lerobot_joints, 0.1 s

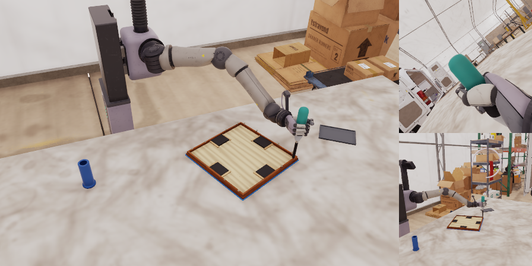R joints 103 29 -43 57 66 44 72, 485 -727 187, 72 -69 10, -70 -71 9, 0, tips 30 49 88, 16 28 65, 5 26 63, -7 23 60. Torso joints 650. Base. Camera -233 -1495 914, 28 74 -61, 94 -35 0
{"j1.pos": 102.7, "j2.pos": 28.8, "j3.pos": -43.1, "j4.pos": 56.9, "j5.pos": 65.5, "j6.pos": 43.9, "j7.pos": 72.1, "grip.pos": 0, "thumb_x.pos": 30.0, "thumb_y.pos": 49.5, "thumb_z.pos": 88.4, "index_x.pos": 16.3, "index_y.pos": 27.9, "index_z.pos": 64.6, "middle_x.pos": 4.9, "middle_y.pos": 25.8, "middle_z.pos": 63.2, "ring_x.pos": -7.3, "ring_y.pos": 22.6, "ring_z.pos": 59.5, "t1.pos": 650.4, "forward.pos": 0.0, "left.pos": 0.0, "turn_left.pos": 0.0}

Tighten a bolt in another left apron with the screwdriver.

{"j1.pos": 102.2, "j2.pos": 29.0, "j3.pos": -42.8, "j4.pos": 56.3, "j5.pos": 65.7, "j6.pos": 43.7, "j7.pos": 71.3, "grip.pos": 0, "thumb_x.pos": 28.9, "thumb_y.pos": 60.3, "thumb_z.pos": 81.7, "index_x.pos": 16.3, "index_y.pos": 35.9, "index_z.pos": 41.7, "middle_x.pos": 5.1, "middle_y.pos": 38.8, "middle_z.pos": 47.2, "ring_x.pos": -7.9, "ring_y.pos": 34.6, "ring_z.pos": 42.5, "t1.pos": 650.5, "forward.pos": 0.1, "left.pos": -0.1, "turn_left.pos": 0.0}
